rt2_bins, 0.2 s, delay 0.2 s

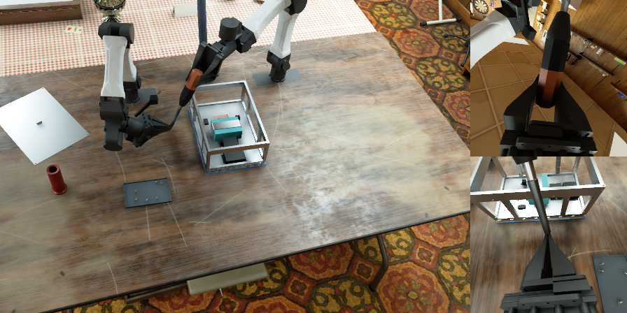R 344 -213 878, 5 81 -59, 99 3 13, 2. L 322 -127 1049, 66 -75 8, 75 64 -19, 34. Camera 1401 -410 2071, -58 25 -78, 29 95 9

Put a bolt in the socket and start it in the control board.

0 128 128 128 128 128 128 251 128 128 128 128 128 128 174
